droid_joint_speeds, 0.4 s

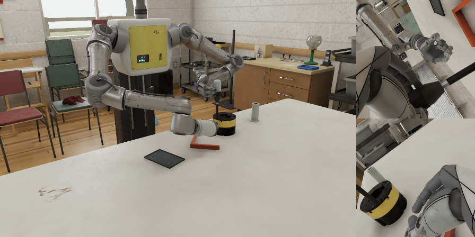R joints 55 35 -65 80 131 -49 -2, 551 38 96, -72 54 -44, 63 77 -9, 0, tips 18 39 122, 19 62 124, 7 47 80, -11 43 71. L joints 17 62 -72 138 -55 -52 7, 468 163 214, 98 17 -12, -17 98 5, 27, tips 15 -27 133, 25 -70 135, 6 -70 135, -10 -69 132. Torso joints 735. Base. Camera 1480 -738 583, -78 52 -35, 56 83 -2

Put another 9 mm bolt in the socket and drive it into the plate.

[0.00, 0.00, 0.00, 0.01, 0.00, 0.01, 0.01, 1.00, 0.000, 0.000, 0.000, 0.000, 0.000, 0.000, 0.000, 0.000, 0.000, 0.000, 0.000, 0.000, -0.01, 0.00, 0.00, 0.00, -0.01, 0.01, 0.01, 0.88, 0.000, 0.000, 0.000, 0.000, 0.000, 0.000, 0.000, 0.000, 0.000, 0.000, 0.000, 0.000, 0.000, 0.000, 0.000, 0.000]
